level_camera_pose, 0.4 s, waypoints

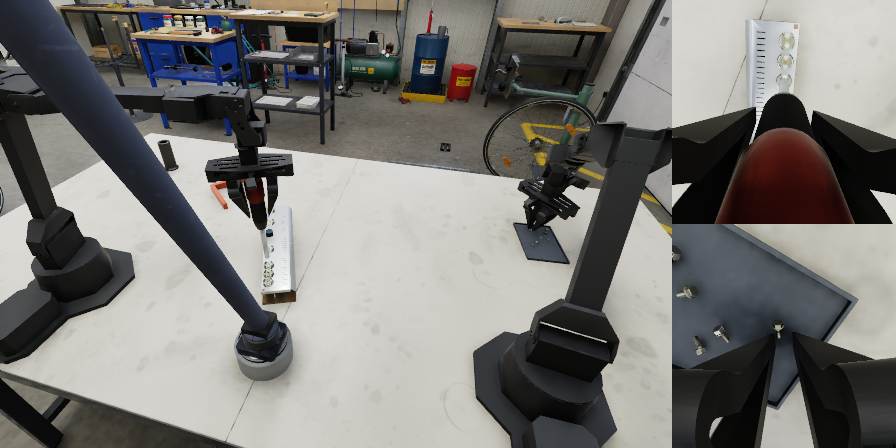R 537 555 728, 3 100 2, -37 -1 93, 11. L -147 378 541, 2 100 -1, -99 2 -14, 34. Camera 571, 0 60 80, 100 -1 0
R634639432503600502463499593011 L463595385502600499401502486034

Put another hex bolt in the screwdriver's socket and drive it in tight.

R634639433 L463595385502600499401502486024
